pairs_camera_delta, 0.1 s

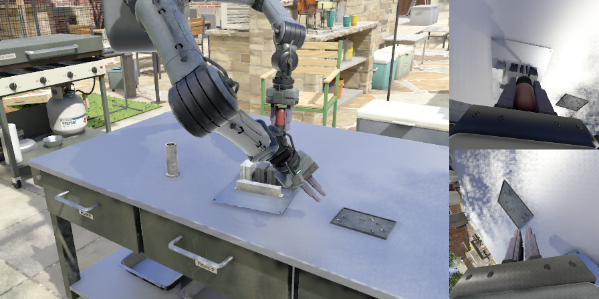R 244 116 1106, 65 63 42, -71 70 5, 10. L 181 -75 1364, -3 97 23, 90 13 -41, 34. Base. Camera 601, -3 -93 -36

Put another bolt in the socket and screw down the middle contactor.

R: position x=+13 y=+0 z=+0 rotation rx=+6.8 ry=+10.2 rz=+9.1 grip=+1 | L: position x=+0 y=-2 z=+0 grip=-24 | base forward=+0 left=+0 turn_left=+0.0
